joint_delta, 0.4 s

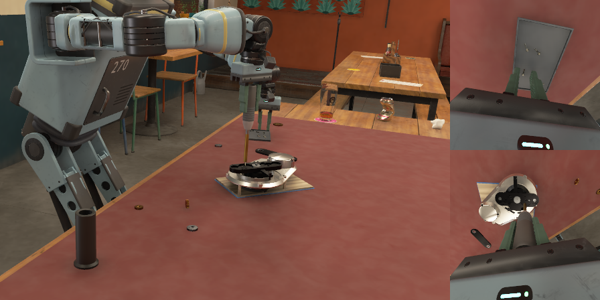R joints 118 30 -89 86 93 -93 87, 555 -151 236, 0 0 -100, -51 -86 0, 31. L joints 81 69 -75 94 77 -75 -54, 464 454 34, 0 0 -100, -98 -19 0, 22. Torso joints 429. Base. Camera 906 -1508 532, -28 92 -29, 95 31 6

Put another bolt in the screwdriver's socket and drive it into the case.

R496500499501497503500469 B500500500
